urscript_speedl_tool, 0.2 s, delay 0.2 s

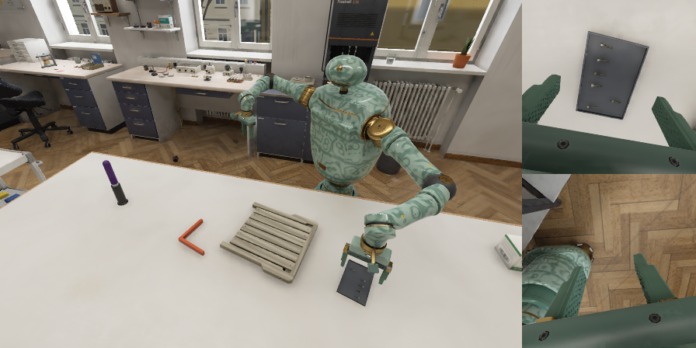R -78 672 1335, 0 100 0, -62 0 78, 58. L 330 728 475, 1 100 0, -85 1 52, 110. Base. Camera 823, 0 58 81, 100 0 0

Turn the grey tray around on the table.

speedl(in_tool([0.000, 0.000, 0.000, 0.00, 0.00, 0.00]), a=5) # right
rq_move(122) # right
speedl(in_tool([-0.035, 0.005, 0.142, 0.00, 0.00, 0.00]), a=5) # left
rq_move(0) # left
set_base([0.000, 0.000, 0.00])
